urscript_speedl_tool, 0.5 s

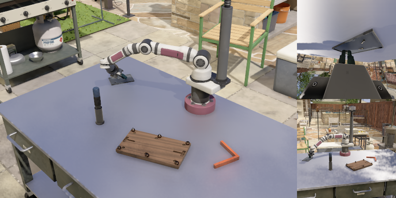R -186 1083 2034, 36 70 62, -86 0 51, 6. Camera 1114, -2 52 85, 100 3 0

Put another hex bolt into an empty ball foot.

speedl(in_tool([0.014, -0.032, -0.178, -0.06, 0.23, -0.22]), a=5)
rq_move(255)
